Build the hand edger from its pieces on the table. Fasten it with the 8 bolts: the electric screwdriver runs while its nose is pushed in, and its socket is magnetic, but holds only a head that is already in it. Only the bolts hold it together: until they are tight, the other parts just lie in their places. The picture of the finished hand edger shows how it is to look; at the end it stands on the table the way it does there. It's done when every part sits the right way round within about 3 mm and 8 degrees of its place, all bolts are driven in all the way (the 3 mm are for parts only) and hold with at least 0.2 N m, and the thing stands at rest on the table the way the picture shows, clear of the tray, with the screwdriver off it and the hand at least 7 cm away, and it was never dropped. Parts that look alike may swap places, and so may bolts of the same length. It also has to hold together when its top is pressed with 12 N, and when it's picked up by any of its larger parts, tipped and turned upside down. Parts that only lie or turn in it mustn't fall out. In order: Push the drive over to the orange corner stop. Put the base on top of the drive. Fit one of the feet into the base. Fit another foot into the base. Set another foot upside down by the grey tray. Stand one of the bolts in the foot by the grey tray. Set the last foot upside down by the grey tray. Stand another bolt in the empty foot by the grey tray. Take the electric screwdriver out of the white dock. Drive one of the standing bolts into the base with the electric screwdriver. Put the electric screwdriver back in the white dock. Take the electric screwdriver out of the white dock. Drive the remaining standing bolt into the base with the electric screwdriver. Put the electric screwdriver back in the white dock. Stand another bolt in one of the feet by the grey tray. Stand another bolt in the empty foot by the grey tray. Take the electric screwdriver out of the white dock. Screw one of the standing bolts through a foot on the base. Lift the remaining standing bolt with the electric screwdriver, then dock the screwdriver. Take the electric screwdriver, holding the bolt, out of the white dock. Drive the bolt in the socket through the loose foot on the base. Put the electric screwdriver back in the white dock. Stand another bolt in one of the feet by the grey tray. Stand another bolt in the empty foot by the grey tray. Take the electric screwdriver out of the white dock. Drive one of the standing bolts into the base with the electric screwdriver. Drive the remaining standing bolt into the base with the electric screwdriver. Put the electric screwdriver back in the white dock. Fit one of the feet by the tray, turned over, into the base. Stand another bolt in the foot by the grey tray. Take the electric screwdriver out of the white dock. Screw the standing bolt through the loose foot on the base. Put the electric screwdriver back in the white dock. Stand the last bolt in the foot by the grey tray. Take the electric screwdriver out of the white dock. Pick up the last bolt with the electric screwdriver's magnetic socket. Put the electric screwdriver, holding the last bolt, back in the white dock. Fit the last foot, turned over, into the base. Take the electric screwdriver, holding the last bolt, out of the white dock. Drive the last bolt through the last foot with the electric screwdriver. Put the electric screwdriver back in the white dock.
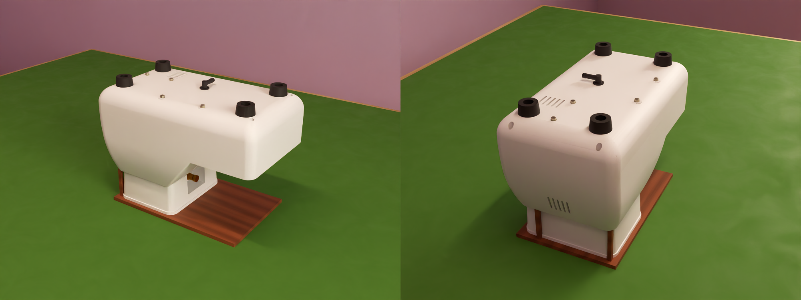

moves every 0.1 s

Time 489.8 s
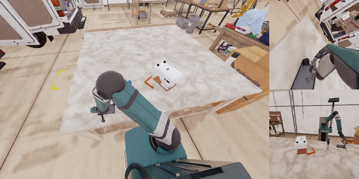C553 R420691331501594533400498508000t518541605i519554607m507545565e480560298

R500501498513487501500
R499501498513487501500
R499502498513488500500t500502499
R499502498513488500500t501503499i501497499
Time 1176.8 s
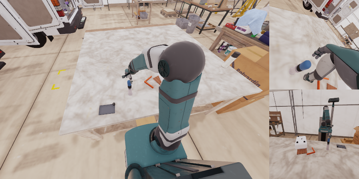C553 R489644383507600495458507590070t515504624i524589626m506589625e526536296

R496534503
R498535500t500502500i500501500m500499500
R500533500t500501500i500499500
R501529501t500506500i500497500m500495500
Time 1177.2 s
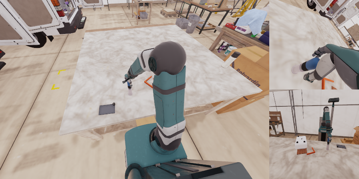C553 R488659384509599494455509589069t515505624i524589626m506589625e522541306

R501523500t500505500
R500517498t500505500i500490500m500494500
R500513498t500505500m500495500
R500510500t500505500i500496500m500495500
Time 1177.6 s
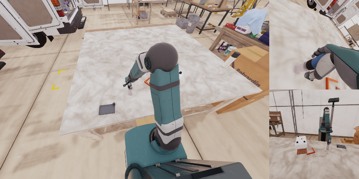C553 R488667384509599495455509589056t515511624i524580626m506582625e520544311

Rt500504500i500498500m500496500
Rt500502500i500498500m500499500
Rt500509499i499493499m500495499
Rt501517498i499490499m500491498
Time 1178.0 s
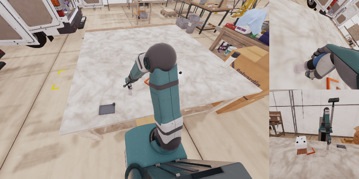C553 R488668384509599495455509589047t515516624i524577626m506578625e520544312

Rt500502500i500496500m500497500
Rt500497501i501496500m501496501
Ri501496500m501497501
R500501500i500495500m500495500
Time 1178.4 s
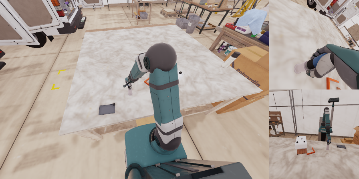C553 R488668384509599495455509589036t515519624i524570625m507572625e520544312

Ri499500500m500495500
R501502499t500501500i499500500m499500500
R501503499t500506499i500497499m500499499
R501504500t500507499i500496499m500498499
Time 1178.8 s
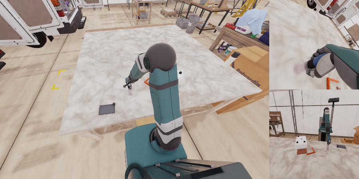C553 R488669384509599495455509589033t515522624i524569625m506570625e520544312

Ri500495499m500497499
R501504499m500497499
hold
R501504499
R500505499
Rm500498500
R501505499
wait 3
R501506499
hold
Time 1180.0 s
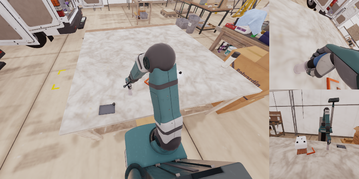C553 R488669384509600495455508589030t515523624i524567625m506568625e520545313

hold
hold
hold
hold
Rt500511498i499494499m500495499
Rt501521494i498489497m500490496
Rt502528491i498485496m499487495
hold
Rt502528492i498485496m499487496
Rt502528491
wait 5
R501504499
R500496499
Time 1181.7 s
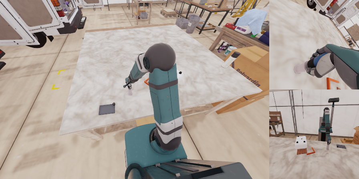C553 R488669384509599495455508589028t515524624i524567625m505567625e520545312

R500485499
R500469499
R500458500t502528491m500487495
R499456502
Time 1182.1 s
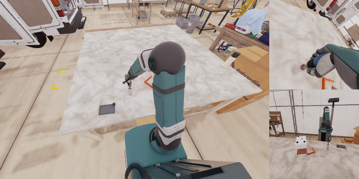C553 R488656384509599495455509589028t515524624i524566625m505567625e522540305

R498458502
R495459499500498500500
R490462494500497500500
R479466487500495500500
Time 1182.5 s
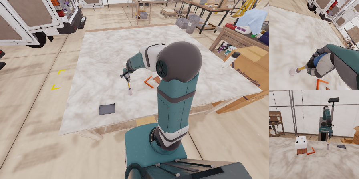C553 R484639382509599495452508588028t514524624i524566625m505567625e526536295

R470473480500493501500i497485495
R464488475500492501500
R463503471500491501500
R464517472500491501500
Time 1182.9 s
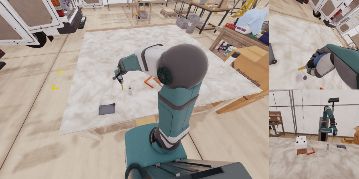C553 R470636372509600497441508581028t514524624i524566625m505567625e525534289

R466526473500492501500
R469530473500492501500
R471531472500492501500
R472529471500492502500
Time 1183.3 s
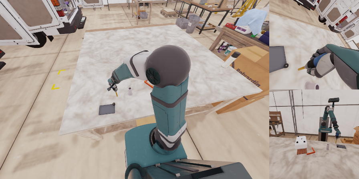C553 R457649361508600498432507573028t514524624i524566625m505567625e518536292

R474526472500493502500
R480520478500495501500
R486512485500496501500
R493506492
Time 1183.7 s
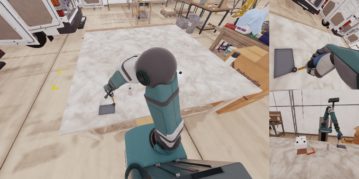C553 R450656353507600499427506568028t514524624i524566625m505567625e513538293

Rt504528491
hold
R499499499
hold
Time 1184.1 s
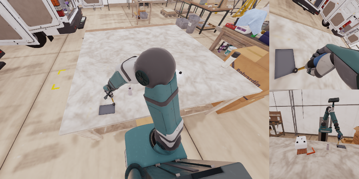C553 R449657353506600498427506568028t514524624i524566625m505567625e512538294

hold
R501499500t503528491
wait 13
R500502499
R499507497501499500500
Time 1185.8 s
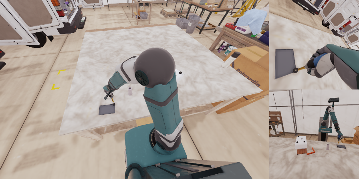C553 R449658352506600499427506568028t514524624i524566625m505567625e512538294

R499511496501498500500
R499511495501498500500
R500509496
R501507497
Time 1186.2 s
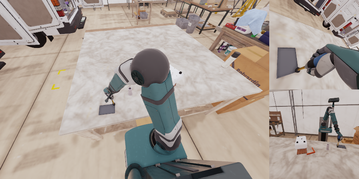C553 R449663351506600500425505566028t514524624i524566625m505567625e510540296

R501504499
hold
hold
hold
R500499500
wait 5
Rm501487494
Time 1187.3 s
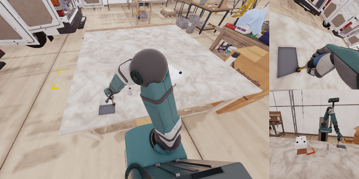C553 R449664351506600500425505566028t514524624i524566625m505567625e509540296

hold
hold
hold
hold
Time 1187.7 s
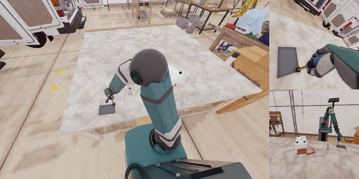C553 R449664351506600500425505566028t514524624i524566625m507567625e509540296

R501501502
R501503503
R500503502t504528491
R500503500
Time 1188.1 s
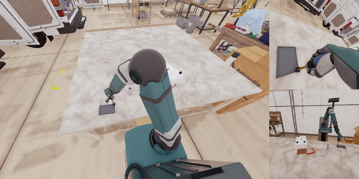C553 R449665351506600500425505566028t514524624i524566625m507567625e508541297

R501503499m499487495
R501503500
R500503500
R500503500
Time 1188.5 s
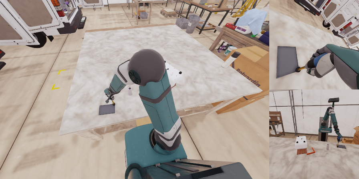C553 R449665351506600500425505566028t514524624i524566625m506567625e508541298

R500503500
R500503500
R500504500
hold
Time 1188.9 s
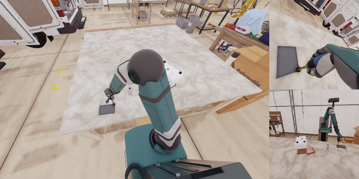C553 R449666352506600500425505566028t514524624i524566625m506567625e507542298

hold
R501503500
R501504499t505528491
hold
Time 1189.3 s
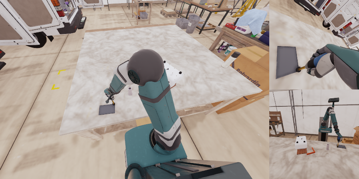C553 R449666352506600500425504566028t514524624i524566625m506567625e507542298

hold
R502504499
hold
hold
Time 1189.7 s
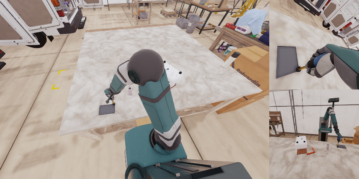C553 R449666352506600500425504566028t515524624i524566625m506567625e507542298

R501504500500501500500
hold
hold
R500504499
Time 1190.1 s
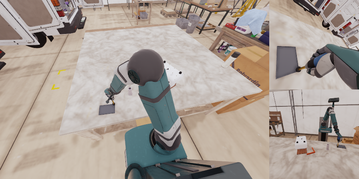C553 R449666352505600500425504567028t515524624i524566625m506567625e507542298

hold
hold
hold
hold
